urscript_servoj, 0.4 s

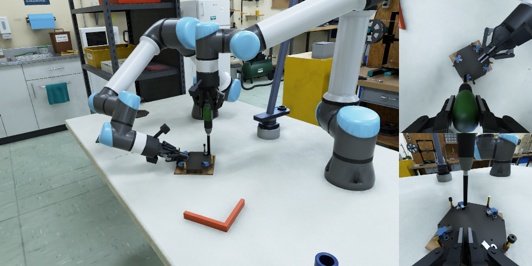R joints 19 46 79 67 57 22, 453 -2 804, -85 28 -45, 33 94 -4, 6. L joints 34 -2 113 113 86 56, 355 41 965, -2 -6 -100, 38 -92 5, 36. Camera 917 860 1295, -50 -78 -38, -83 55 -5
servoj([0.3346, 0.8012, 1.3730, 1.1639, 0.9944, 0.3801]) # right
rq_move(237) # right
servoj([0.5935, -0.0293, 1.9801, 1.9723, 1.5091, 0.9848]) # left
rq_move(147) # left

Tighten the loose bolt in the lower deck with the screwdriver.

servoj([0.3386, 0.8048, 1.3844, 1.1893, 1.0002, 0.3941]) # right
rq_move(230) # right
servoj([0.5924, -0.0284, 1.9907, 1.9861, 1.5102, 0.9833]) # left
rq_move(176) # left
